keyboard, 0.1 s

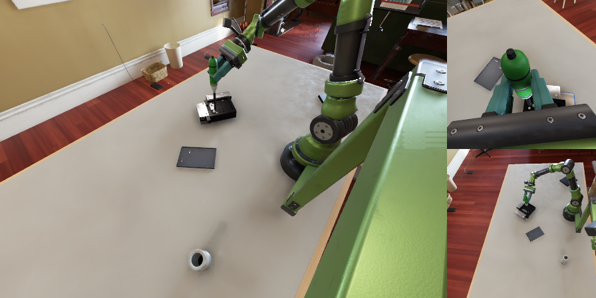R -34 311 570, -71 55 -44, -53 -1 85, 31. Camera 537, 0 81 59, 100 0 0

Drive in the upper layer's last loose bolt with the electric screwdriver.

> d1 f3 x31
